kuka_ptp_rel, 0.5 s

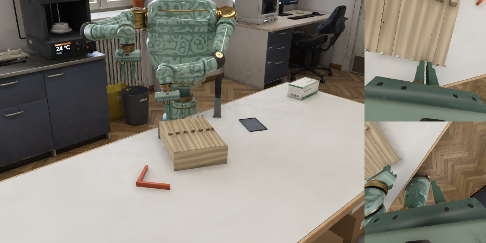R joints 87 50 -76 103 128 -122 -85, 473 -251 292, 0 0 -100, 0 -100 0, 32. L joints 61 -8 -76 62 63 -104 114, 520 -66 106, 35 9 -93, 26 -97 0, 6. Torso joints 370. Base. Camera 2195 -17 834, -91 1 -41, 1 100 0

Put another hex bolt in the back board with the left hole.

R: PTP_REL {A1 0.00, A2 -0.03, A3 -0.01, A4 -0.05, A5 0.01, A6 -0.01, A7 -0.01}
L: PTP_REL {A1 -0.25, A2 -0.08, A3 -0.23, A4 -0.57, A5 -0.55, A6 0.87, A7 -0.41}
L: GRIP(0.2)
